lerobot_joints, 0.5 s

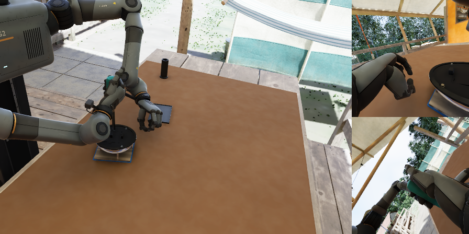R joints 67 42 -95 91 30 65 135, 431 95 1023, -82 48 33, 54 83 16, 0, tips 72 93 78, 24 39 90, 6 27 76, -12 26 70. L joints 79 73 -110 116 141 30 -17, 584 145 816, 32 -56 -76, -90 8 -44, 1, tips 17 -34 107, 25 -59 109, 6 -44 75, -13 -40 67. Torso joints 588. Base. Camera 1050 -610 1478, -36 76 -55, 87 48 10
{"right_j1.pos": 66.7, "right_j2.pos": 41.7, "right_j3.pos": -94.6, "right_j4.pos": 91.0, "right_j5.pos": 30.0, "right_j6.pos": 65.3, "right_j7.pos": 135.3, "right_grip.pos": 0, "right_thumb_x.pos": 71.5, "right_thumb_y.pos": 93.2, "right_thumb_z.pos": 77.9, "right_index_x.pos": 23.7, "right_index_y.pos": 38.9, "right_index_z.pos": 90.2, "right_middle_x.pos": 5.6, "right_middle_y.pos": 27.1, "right_middle_z.pos": 75.5, "right_ring_x.pos": -11.7, "right_ring_y.pos": 25.6, "right_ring_z.pos": 69.6, "left_j1.pos": 79.0, "left_j2.pos": 73.3, "left_j3.pos": -110.4, "left_j4.pos": 116.1, "left_j5.pos": 140.9, "left_j6.pos": 30.5, "left_j7.pos": -16.8, "left_grip.pos": 1, "left_thumb_x.pos": 17.2, "left_thumb_y.pos": -33.6, "left_thumb_z.pos": 107.4, "left_index_x.pos": 25.0, "left_index_y.pos": -59.2, "left_index_z.pos": 109.0, "left_middle_x.pos": 5.6, "left_middle_y.pos": -43.9, "left_middle_z.pos": 74.6, "left_ring_x.pos": -13.1, "left_ring_y.pos": -39.9, "left_ring_z.pos": 66.9, "t1.pos": 588.3, "forward.pos": 0.0, "left.pos": 0.0, "turn_left.pos": 0.0}

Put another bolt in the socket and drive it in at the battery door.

{"right_j1.pos": 66.9, "right_j2.pos": 41.9, "right_j3.pos": -94.6, "right_j4.pos": 91.2, "right_j5.pos": 29.9, "right_j6.pos": 65.1, "right_j7.pos": 135.3, "right_grip.pos": 0, "right_thumb_x.pos": 66.1, "right_thumb_y.pos": 95.3, "right_thumb_z.pos": 78.8, "right_index_x.pos": 23.8, "right_index_y.pos": 38.1, "right_index_z.pos": 82.6, "right_middle_x.pos": 5.6, "right_middle_y.pos": 28.7, "right_middle_z.pos": 68.4, "right_ring_x.pos": -11.7, "right_ring_y.pos": 27.3, "right_ring_z.pos": 63.1, "left_j1.pos": 78.9, "left_j2.pos": 73.3, "left_j3.pos": -110.4, "left_j4.pos": 116.1, "left_j5.pos": 140.9, "left_j6.pos": 30.5, "left_j7.pos": -16.8, "left_grip.pos": 1, "left_thumb_x.pos": 17.2, "left_thumb_y.pos": -33.5, "left_thumb_z.pos": 107.4, "left_index_x.pos": 24.6, "left_index_y.pos": -59.3, "left_index_z.pos": 109.0, "left_middle_x.pos": 5.6, "left_middle_y.pos": -43.9, "left_middle_z.pos": 73.9, "left_ring_x.pos": -13.2, "left_ring_y.pos": -40.4, "left_ring_z.pos": 66.2, "t1.pos": 588.4, "forward.pos": 0.0, "left.pos": 0.0, "turn_left.pos": 0.0}
